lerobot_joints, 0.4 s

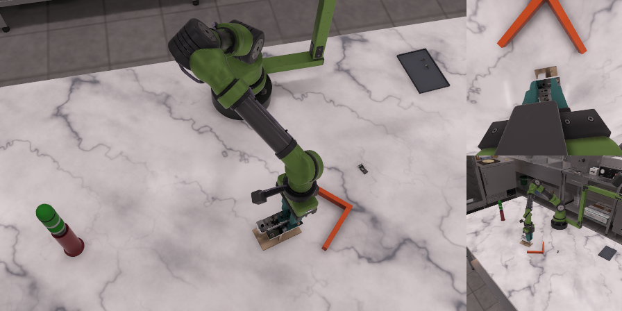R joints 42 45 64 107 -67 70 -83, 404 34 70, -1 0 -100, 97 25 -1, 27. Camera 816 -187 1096, -49 10 -86, 20 98 0
{"j1.pos": 42.3, "j2.pos": 44.7, "j3.pos": 63.9, "j4.pos": 107.1, "j5.pos": -66.5, "j6.pos": 70.5, "j7.pos": -82.5, "grip.pos": 29}

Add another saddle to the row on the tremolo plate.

{"j1.pos": 42.3, "j2.pos": 44.7, "j3.pos": 63.9, "j4.pos": 107.1, "j5.pos": -66.5, "j6.pos": 70.5, "j7.pos": -82.5, "grip.pos": 45}
